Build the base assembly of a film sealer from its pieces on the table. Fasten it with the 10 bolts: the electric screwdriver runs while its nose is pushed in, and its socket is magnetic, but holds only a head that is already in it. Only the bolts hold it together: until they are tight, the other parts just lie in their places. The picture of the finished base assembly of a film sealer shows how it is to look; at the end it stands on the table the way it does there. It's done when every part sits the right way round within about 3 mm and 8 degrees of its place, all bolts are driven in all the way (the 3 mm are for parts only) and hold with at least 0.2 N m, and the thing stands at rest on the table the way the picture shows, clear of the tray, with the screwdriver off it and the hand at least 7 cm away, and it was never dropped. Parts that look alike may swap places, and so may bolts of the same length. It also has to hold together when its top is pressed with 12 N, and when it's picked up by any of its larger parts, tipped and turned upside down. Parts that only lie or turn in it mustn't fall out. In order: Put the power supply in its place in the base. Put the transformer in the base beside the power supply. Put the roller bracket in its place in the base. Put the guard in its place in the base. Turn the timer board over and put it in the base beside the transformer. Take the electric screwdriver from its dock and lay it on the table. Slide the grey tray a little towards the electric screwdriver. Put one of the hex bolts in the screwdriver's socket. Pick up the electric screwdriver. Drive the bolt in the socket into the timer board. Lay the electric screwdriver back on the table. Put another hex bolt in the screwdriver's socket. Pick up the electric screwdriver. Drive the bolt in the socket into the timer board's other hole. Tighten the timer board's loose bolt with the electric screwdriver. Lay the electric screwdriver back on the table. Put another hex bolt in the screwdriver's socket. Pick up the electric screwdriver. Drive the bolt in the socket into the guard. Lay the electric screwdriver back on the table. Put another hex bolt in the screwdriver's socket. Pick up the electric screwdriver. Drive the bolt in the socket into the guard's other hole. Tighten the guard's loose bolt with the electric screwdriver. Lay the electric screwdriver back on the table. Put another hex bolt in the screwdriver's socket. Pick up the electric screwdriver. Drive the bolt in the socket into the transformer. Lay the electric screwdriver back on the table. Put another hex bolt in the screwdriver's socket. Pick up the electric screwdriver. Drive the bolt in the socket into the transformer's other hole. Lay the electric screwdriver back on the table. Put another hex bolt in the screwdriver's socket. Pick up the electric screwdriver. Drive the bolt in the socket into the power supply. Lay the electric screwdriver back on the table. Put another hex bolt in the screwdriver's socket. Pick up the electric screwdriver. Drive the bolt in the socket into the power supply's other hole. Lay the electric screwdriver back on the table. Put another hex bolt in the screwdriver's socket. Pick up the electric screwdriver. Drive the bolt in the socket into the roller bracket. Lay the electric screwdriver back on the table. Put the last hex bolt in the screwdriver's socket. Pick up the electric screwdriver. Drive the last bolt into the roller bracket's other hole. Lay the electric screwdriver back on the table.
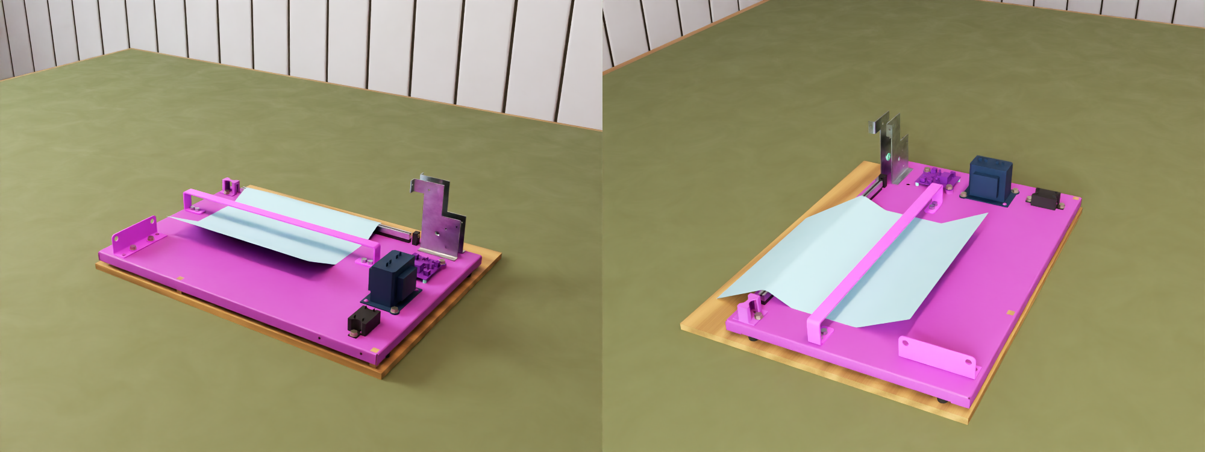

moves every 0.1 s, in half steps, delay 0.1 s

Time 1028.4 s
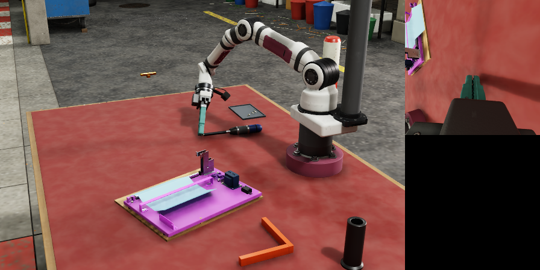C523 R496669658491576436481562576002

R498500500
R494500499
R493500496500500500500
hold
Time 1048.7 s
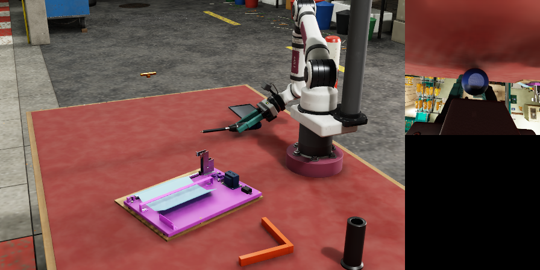C523 R526664664416548474529498404030

R494444452485472493500
R491440437480466488500
R491440425477458483500
R490442418476452479500
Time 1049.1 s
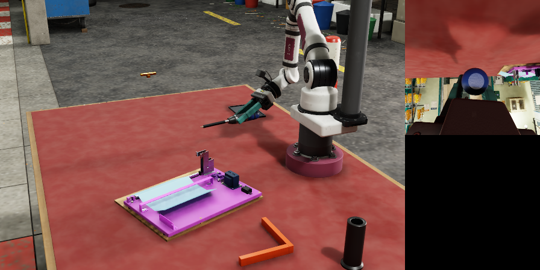C523 R524652651430550449550483415030

R488446418479450475500
R488450420482450470500
R491454423486450467500
R495458423493452464500
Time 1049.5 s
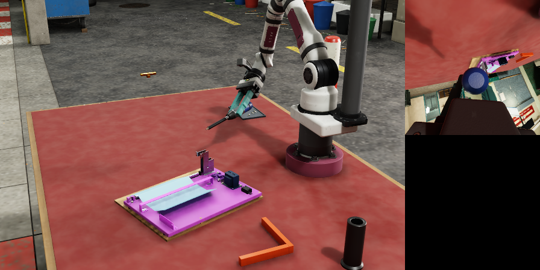C523 R522642634466554423570460441029

R497460426499454463500
R498460428504456460500
R500462431512456462500
R500464433518458463500
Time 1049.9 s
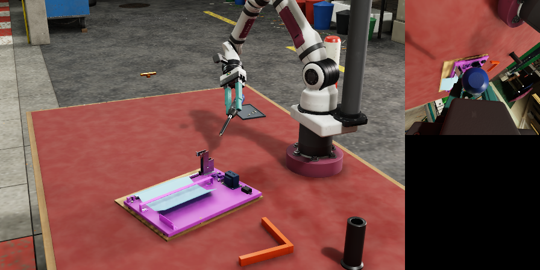C523 R522634619510562422572442463030

R502468433525460466500
R503472435531462470500
R504476433536464473500
R504478431541466478500
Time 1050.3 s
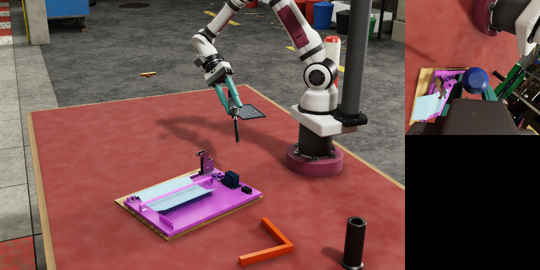C523 R523628605545571446567433468030

R502480429544468487500
R500482429546470493500
R500484429549472500500
R503486427549474508500
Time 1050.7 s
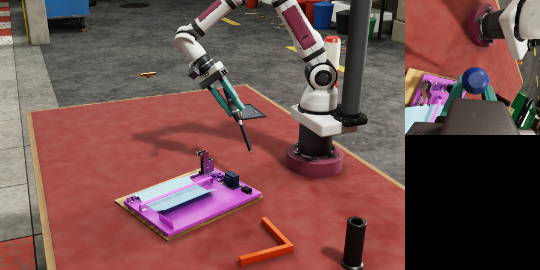C523 R524625588557582492573445460030

R505490426547476518500
R506496422546478526500
R506504422541480531500
R508512422534482534500
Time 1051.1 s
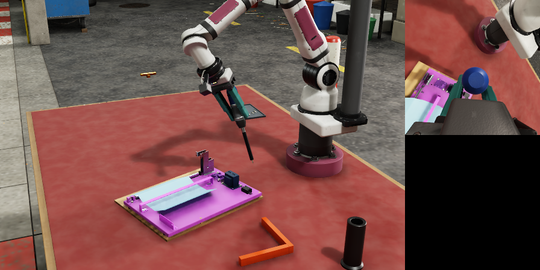C523 R525624574542587526586471459030

R507520428526486532500
R503526437519490528500
R498528453512494521500
R496526469505496513500
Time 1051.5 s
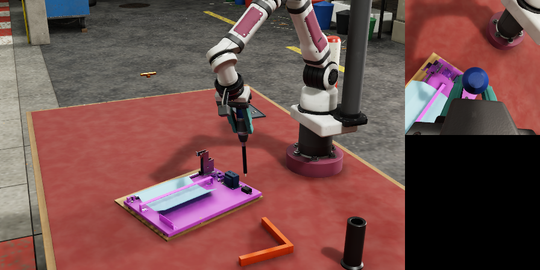C523 R525629561521588543593496464030

R497518485502498509500
R499512496
hold
hold
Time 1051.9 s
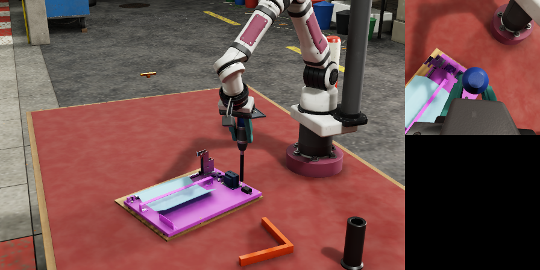C523 R525632559517588544593500464030

hold
hold
hold
hold
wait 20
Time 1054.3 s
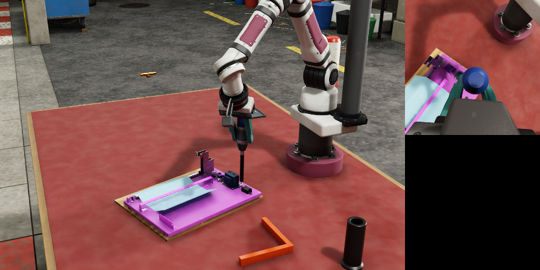C523 R525632559517588544593500464030

hold
hold
hold
hold
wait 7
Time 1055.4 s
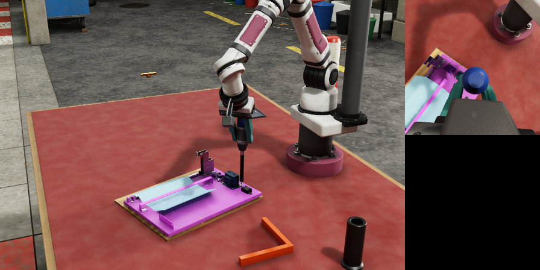C523 R525632559517588544593500464030

hold
hold
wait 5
R502500498
R503504496
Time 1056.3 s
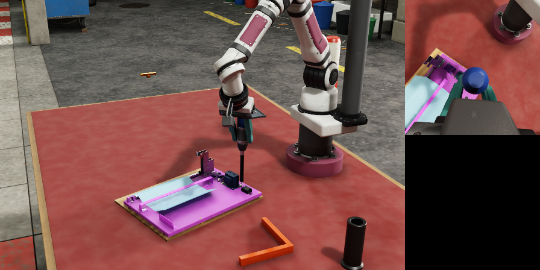C523 R525633559517588544593500464030

R503508496
R502510498
R500510498
R500506498
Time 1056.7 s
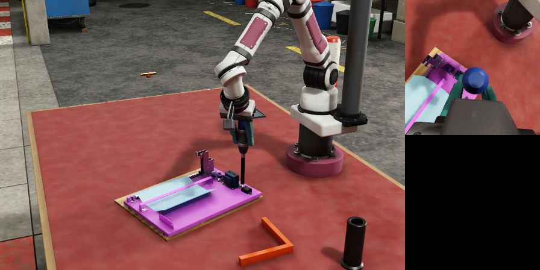C523 R526635559517588544593500464030

hold
R500500500
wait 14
R500500498
R500504498
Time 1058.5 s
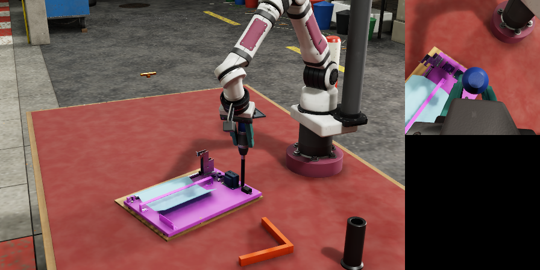C523 R526635559517588544593500464030

R500506498
hold
R500502500
R500500500
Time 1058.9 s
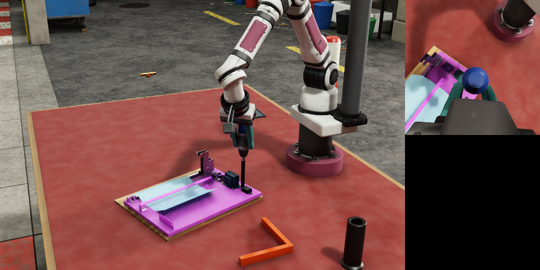C523 R526636558517588544593500464030

hold
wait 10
R497500504
R495502505
hold
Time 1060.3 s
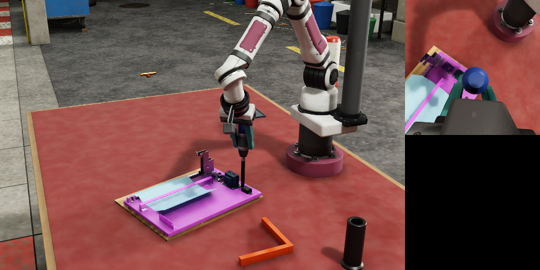C523 R525637559517588544593500464030

hold
R500500500
R500502500
hold
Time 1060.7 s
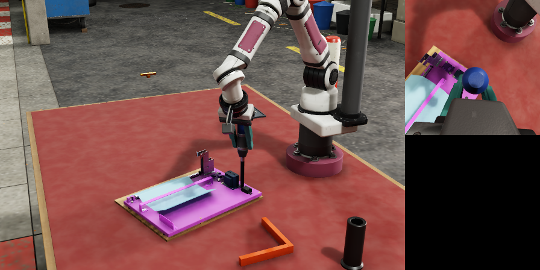C523 R525637559517588543593499464030

hold
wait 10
R500500500
R500500498
R502500498
